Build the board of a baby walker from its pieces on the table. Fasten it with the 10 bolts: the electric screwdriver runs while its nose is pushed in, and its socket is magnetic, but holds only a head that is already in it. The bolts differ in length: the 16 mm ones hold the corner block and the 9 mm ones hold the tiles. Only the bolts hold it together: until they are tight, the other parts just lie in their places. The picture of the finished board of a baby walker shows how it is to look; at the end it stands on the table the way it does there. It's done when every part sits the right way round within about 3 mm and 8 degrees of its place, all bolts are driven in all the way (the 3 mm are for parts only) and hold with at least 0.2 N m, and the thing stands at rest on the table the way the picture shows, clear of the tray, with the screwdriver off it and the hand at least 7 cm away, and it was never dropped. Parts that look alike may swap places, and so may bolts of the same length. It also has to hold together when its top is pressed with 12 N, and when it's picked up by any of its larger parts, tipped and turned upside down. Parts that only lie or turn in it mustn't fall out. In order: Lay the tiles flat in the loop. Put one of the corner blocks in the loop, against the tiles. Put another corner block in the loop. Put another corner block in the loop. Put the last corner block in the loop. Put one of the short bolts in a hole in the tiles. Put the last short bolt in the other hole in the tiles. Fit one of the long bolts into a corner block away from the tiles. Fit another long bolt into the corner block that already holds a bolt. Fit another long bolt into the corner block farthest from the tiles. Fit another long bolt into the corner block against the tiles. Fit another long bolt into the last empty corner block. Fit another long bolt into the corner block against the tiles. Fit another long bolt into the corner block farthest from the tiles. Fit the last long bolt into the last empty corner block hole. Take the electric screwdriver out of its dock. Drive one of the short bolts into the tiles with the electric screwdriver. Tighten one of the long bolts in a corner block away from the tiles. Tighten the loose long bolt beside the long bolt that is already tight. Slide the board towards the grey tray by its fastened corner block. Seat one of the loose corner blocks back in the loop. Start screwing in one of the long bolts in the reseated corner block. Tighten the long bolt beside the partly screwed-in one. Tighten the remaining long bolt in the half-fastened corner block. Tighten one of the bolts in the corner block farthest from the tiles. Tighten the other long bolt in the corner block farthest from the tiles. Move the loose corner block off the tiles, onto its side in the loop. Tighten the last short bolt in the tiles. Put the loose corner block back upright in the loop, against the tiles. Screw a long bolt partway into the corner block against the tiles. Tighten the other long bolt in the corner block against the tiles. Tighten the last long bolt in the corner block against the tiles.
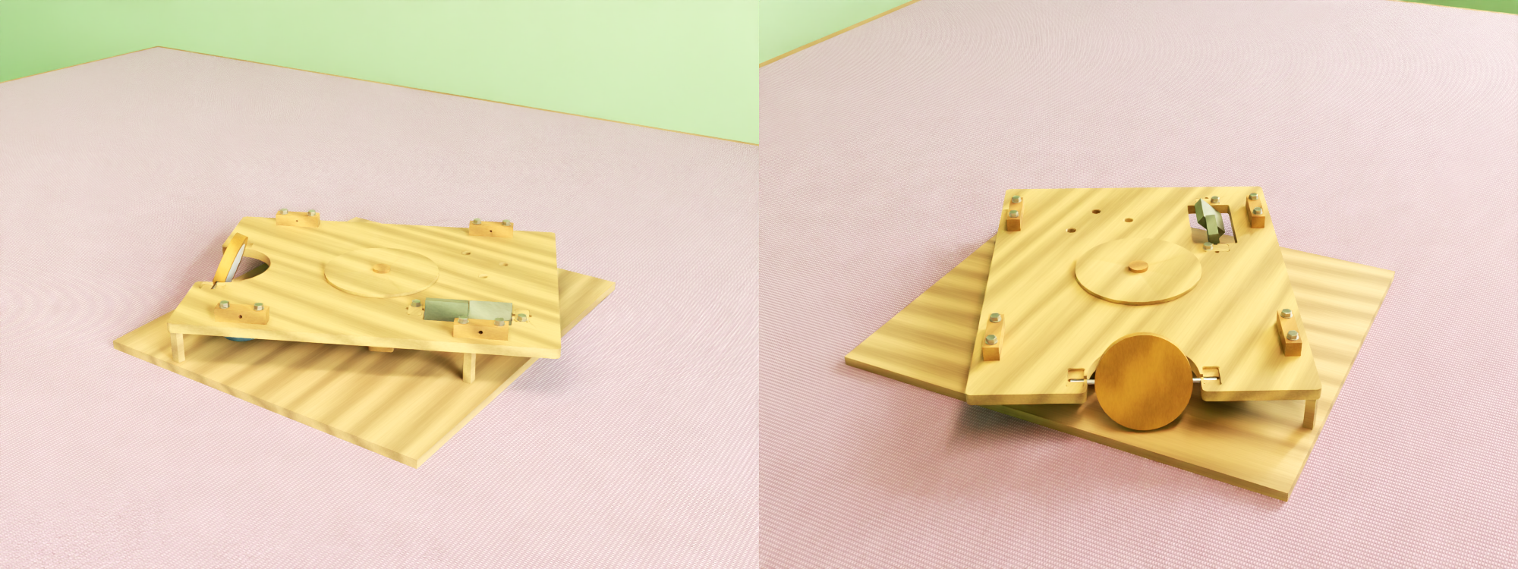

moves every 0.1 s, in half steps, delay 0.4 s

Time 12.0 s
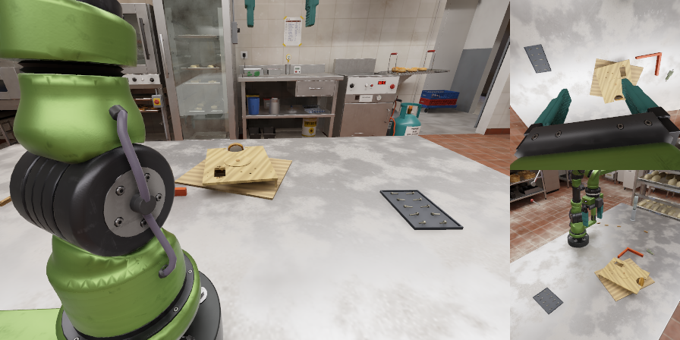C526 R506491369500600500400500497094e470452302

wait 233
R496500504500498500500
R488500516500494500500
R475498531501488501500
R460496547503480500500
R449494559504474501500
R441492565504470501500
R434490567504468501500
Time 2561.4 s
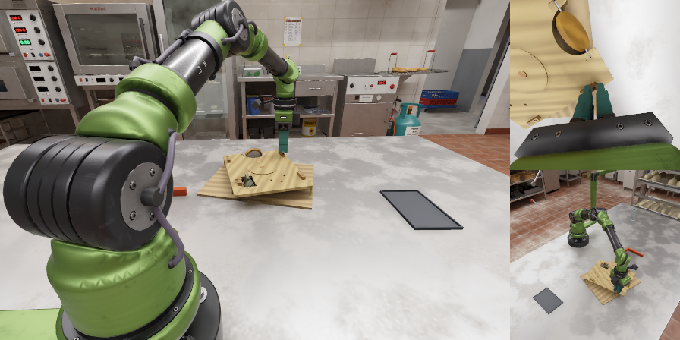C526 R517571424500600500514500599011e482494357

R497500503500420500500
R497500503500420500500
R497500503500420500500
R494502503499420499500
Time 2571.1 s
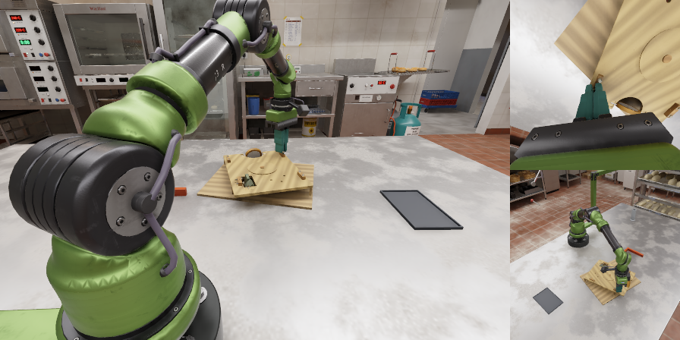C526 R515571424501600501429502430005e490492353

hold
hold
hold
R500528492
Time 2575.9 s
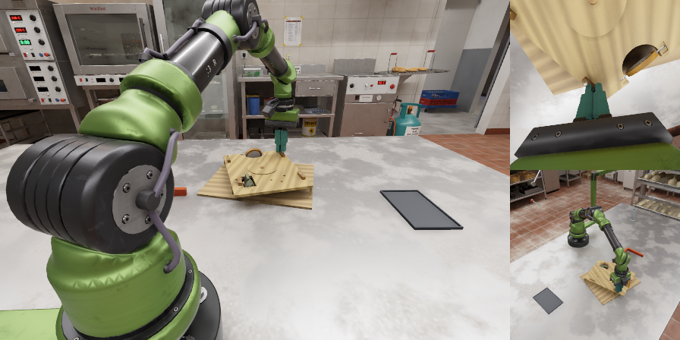C526 R515571424501600502407500536005e486492354

R500510497
R500504497
R501500499
R501498499
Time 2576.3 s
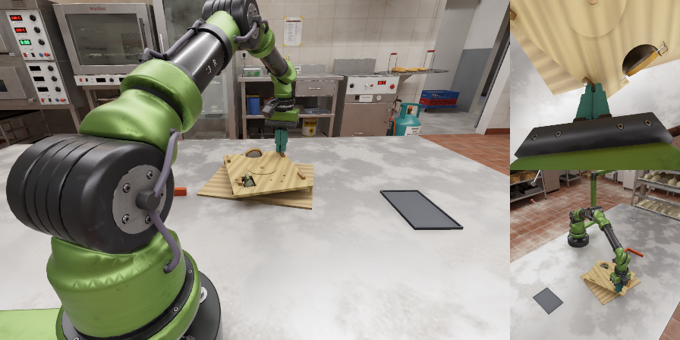C526 R515571424501600502407500536005e487492354

hold
hold
hold
hold
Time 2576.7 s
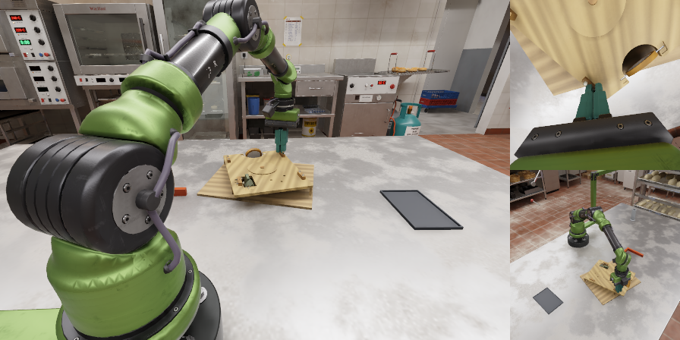C526 R515571424500600501407500536005e487492354

hold
hold
R501498499499500499515
R500498500499500499506
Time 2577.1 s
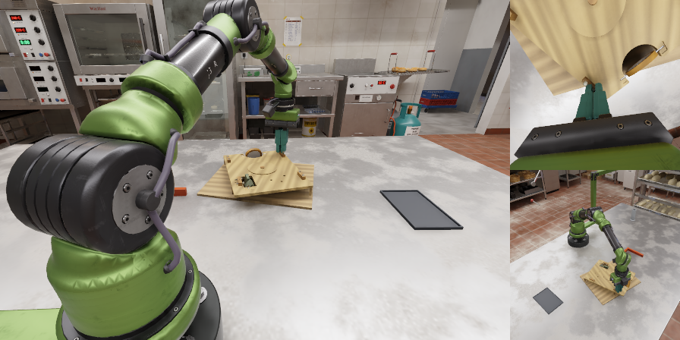C526 R515571424500600501407500536005e487492354

hold
hold
hold
hold
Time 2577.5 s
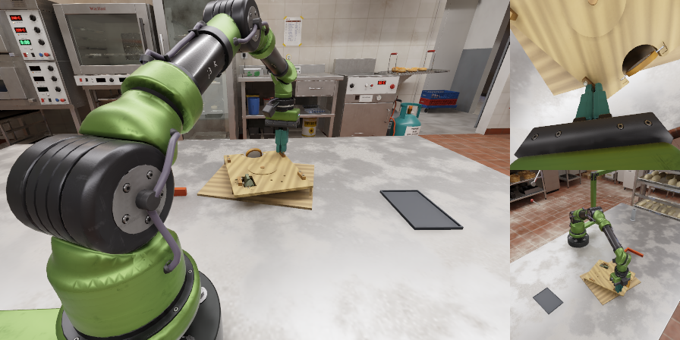C526 R515571424500600500407500536005e487492354

hold
hold
hold
hold
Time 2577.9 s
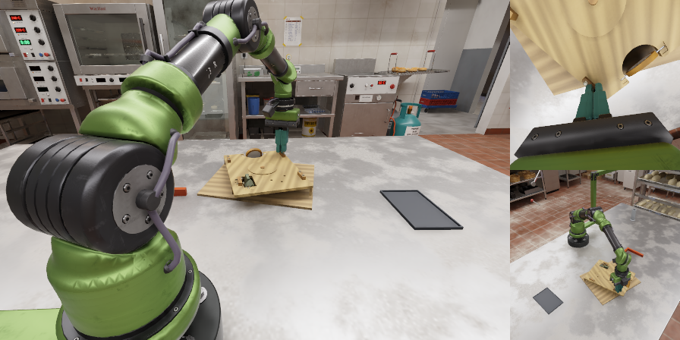C526 R515571424501600500407501536010e487493354

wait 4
R500500500500498500500
R500500500500492500500
R500500500500482500500
R500502500500474500500
R500502500500468500500
R500500500500466500500
